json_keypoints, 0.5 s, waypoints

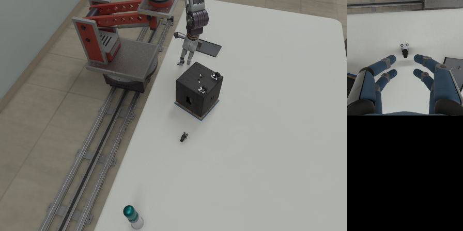R 578 -427 59, -15 4 -99, 2 100 3, 38, tips 18 -27 147, 18 27 147, -18 27 146, -18 -27 147. Base. Camera 774 -1378 1001, -15 52 -84, 96 27 0
{"arm": {"points": [596.4, -431.3, 177.9, 577.6, -455.8, 58.4, 578.9, -398.1, 60.3], "thumb": [18.3, -26.9, 146.8], "index": [18.4, 27.0, 146.6], "middle": [-18.4, 26.7, 146.3], "ring": [-18.4, -27.0, 146.5]}, "base": [0.0, 0.0, 0.000]}

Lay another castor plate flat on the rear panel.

{"arm": {"points": [559.2, -425.7, 182.3, 570.5, -454.2, 62.7, 568.9, -396.3, 62.8], "thumb": [18.3, -27.0, 146.8], "index": [18.4, 26.5, 146.8], "middle": [-18.4, 27.1, 146.4], "ring": [-18.4, -27.4, 146.6]}, "base": [-0.1, 0.3, 0.000]}
